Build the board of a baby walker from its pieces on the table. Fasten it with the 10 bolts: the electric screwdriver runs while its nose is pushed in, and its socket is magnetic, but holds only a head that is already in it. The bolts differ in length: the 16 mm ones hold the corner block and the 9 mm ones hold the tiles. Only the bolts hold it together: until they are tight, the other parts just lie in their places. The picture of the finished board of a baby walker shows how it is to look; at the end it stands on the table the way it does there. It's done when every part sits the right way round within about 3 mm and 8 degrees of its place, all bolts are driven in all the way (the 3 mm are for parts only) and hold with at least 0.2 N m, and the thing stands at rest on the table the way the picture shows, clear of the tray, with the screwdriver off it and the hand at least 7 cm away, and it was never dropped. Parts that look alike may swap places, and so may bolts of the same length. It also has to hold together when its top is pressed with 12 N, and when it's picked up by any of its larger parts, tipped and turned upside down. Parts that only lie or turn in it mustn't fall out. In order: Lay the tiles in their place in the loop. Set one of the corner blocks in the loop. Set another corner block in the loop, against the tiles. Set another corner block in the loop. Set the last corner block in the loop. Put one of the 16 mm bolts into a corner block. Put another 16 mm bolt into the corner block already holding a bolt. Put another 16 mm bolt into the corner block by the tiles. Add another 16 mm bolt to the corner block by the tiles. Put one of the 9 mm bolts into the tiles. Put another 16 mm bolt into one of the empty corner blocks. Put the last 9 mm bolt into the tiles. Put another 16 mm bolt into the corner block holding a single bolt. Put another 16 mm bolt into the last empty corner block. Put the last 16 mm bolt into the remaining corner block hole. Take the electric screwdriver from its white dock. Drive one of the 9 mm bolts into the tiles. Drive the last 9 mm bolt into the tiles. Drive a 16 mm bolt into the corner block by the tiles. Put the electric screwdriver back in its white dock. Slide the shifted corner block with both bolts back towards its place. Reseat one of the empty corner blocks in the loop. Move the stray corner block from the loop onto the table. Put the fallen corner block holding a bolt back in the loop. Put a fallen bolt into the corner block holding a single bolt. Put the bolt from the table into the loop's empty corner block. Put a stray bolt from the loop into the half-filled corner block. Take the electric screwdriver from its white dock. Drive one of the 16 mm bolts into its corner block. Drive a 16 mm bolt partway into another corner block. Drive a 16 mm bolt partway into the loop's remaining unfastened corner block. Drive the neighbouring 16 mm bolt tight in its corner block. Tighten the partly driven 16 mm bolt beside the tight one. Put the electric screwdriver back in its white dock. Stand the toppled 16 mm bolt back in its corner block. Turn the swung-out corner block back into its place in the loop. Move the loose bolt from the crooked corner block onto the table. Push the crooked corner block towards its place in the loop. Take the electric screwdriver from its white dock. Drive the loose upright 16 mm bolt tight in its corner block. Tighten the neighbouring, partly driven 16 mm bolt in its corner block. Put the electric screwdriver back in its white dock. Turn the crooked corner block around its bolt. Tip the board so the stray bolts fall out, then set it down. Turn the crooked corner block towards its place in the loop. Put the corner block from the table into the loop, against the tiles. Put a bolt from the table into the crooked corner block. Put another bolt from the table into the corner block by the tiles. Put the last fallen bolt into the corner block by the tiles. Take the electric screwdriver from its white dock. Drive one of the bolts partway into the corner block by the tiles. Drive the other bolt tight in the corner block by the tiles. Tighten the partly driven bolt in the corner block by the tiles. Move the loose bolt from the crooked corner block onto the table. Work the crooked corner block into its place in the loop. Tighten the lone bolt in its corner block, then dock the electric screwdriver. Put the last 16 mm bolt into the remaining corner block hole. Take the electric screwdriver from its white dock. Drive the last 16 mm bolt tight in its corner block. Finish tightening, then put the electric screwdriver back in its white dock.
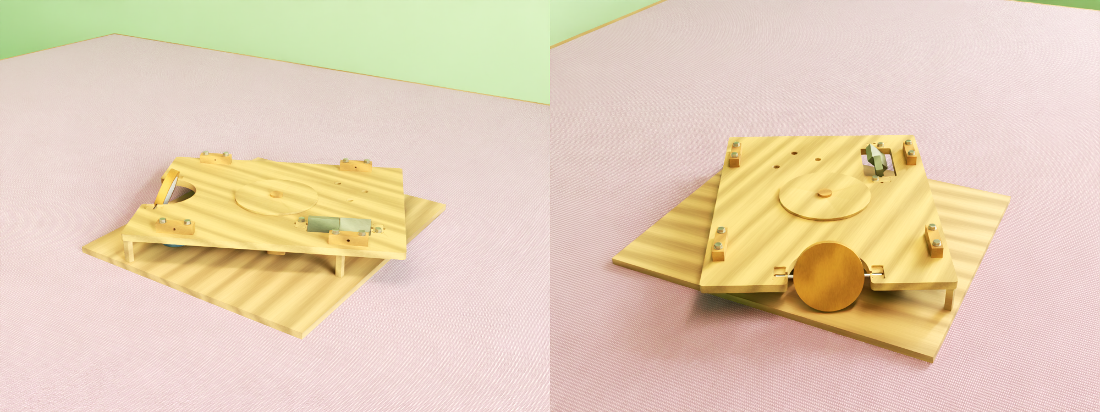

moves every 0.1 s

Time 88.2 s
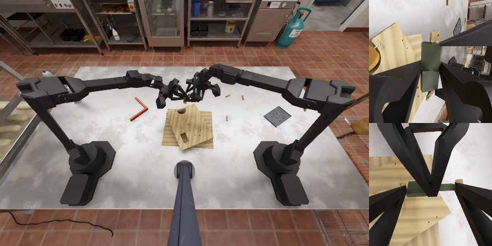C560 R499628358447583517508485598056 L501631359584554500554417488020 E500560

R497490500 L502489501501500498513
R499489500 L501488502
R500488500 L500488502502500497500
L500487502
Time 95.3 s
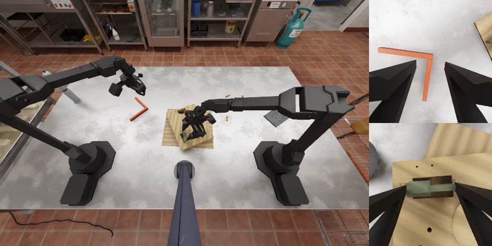C560 R498653313456588479461502592056 L439635368513598514578498437033 E500560

R496495500
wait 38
R497496501
R498497501
R498498501500500501500
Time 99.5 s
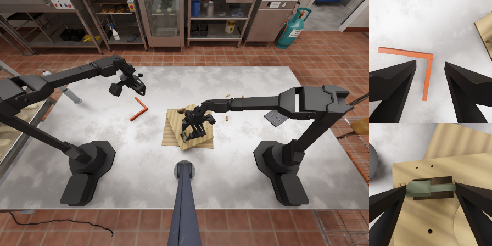C560 R497653313456587479462503592056 L439635368513598514578498437033 E500560

R499499501
R499499501
R499499501500501500500
R497497502500501501500
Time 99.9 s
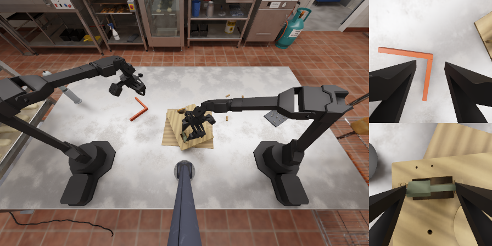C560 R497654313456587479461503592056 L439635368513598514578498437033 E500560

R496496503501500501500
R495494503502499502500
R494493504503499502500
R493492504
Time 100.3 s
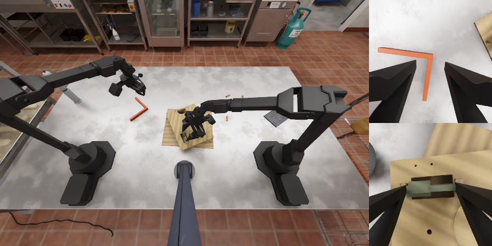C560 R498655313457588479461503592056 L439635368513598514578498437033 E500560

R493493504504499503500
R495496502
R497499501503499502500
R499497502503500502500
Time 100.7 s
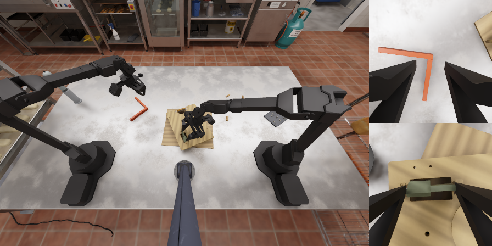C560 R497655313456588481460500592056 L439634368513598514578498437033 E500560

R500491502504500503500
R499488502504501504500
R499487502
R498485501503501505500
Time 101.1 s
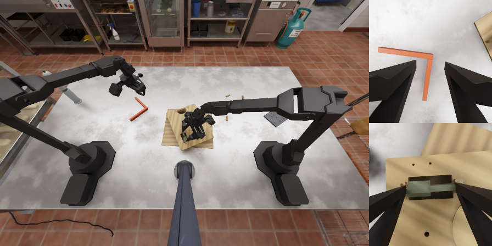C560 R497656313456588483460498592056 L439634368513598514578498437033 E500560

hold
R498485501503500504500
hold
hold
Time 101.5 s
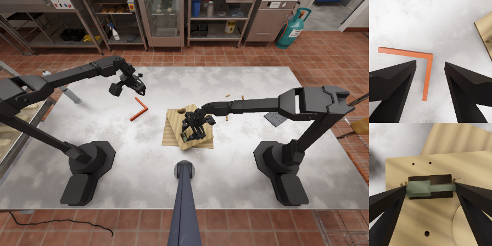C560 R498656313456588485460496592056 L439634368513598514578498437033 E500560

hold
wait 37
R497490500
R499495499
R499497499
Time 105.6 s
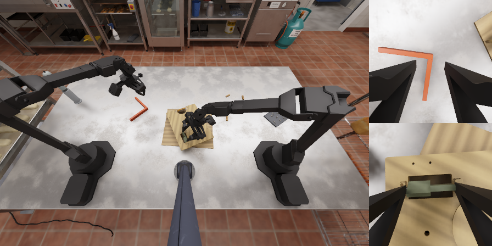C560 R498656313455588485460495592056 L439634368513598514578498437033 E500560

R499497500
hold
R499496501
R499497501501500502500
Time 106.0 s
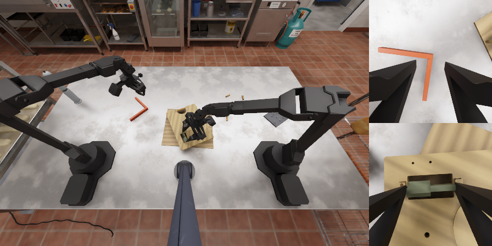C560 R498657313454588485460495592056 L439634368513598514578498437033 E500560

hold
R499498501
R499498500
R499500500
R499502500
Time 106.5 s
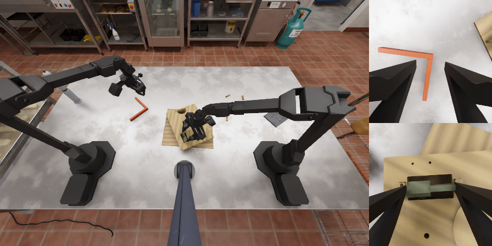C560 R498657313453587485461494592056 L439634368513598514578498437033 E500560

R499503500
hold
hold
hold
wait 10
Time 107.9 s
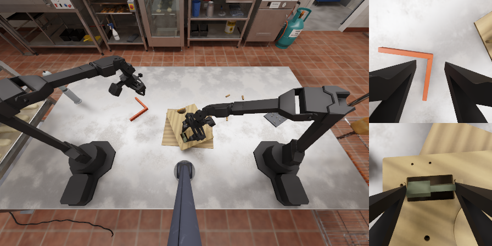C560 R497657313453587486461494592056 L439634368513598514578498437033 E500560

hold
hold
hold
hold
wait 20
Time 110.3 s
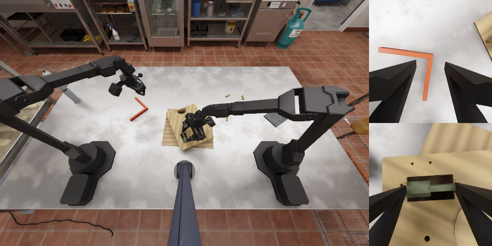C560 R497658313453587486461494592056 L439634368513598514578498437033 E500560

R500499501501500501514
R498495502
R497491501500500502500
hold
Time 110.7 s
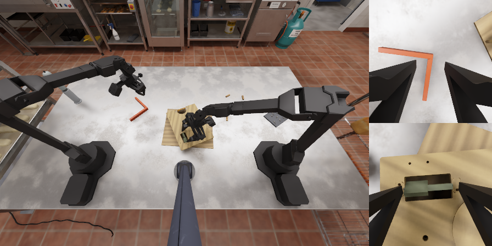C560 R497658314453587486462494592066 L439634368513598514578498437033 E500560

R497490499
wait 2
R498488500
R500485501
R501483501
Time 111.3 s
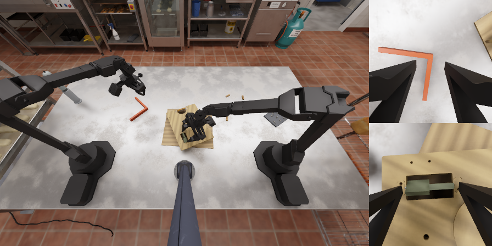C560 R498658313453587485461495592066 L439634368513598514578498437033 E500560

R501482501
R500482502
R500484502
hold
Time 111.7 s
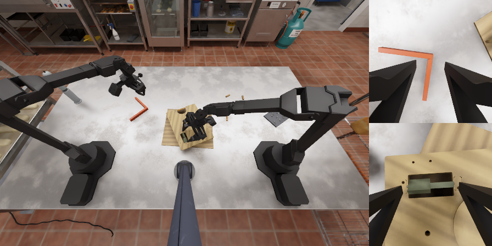C560 R498656313453587485461495592066 L439634368513598514578498437033 E500560

hold
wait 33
R499482503
R500477504
R503467508501501503500
